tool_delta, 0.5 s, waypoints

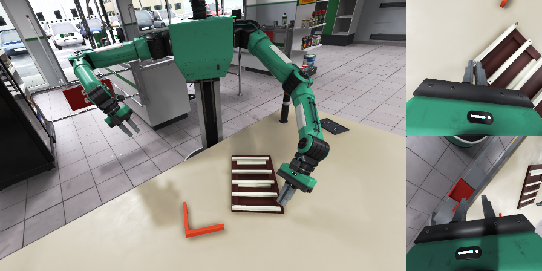R -374 454 772, 41 91 0, 91 -41 1, 33. L 211 593 447, -50 80 -34, -52 3 85, 6. Base. Camera 643, -6 55 83, 99 11 0

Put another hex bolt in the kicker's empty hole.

R500500500 L497498503500500500499 B500500500
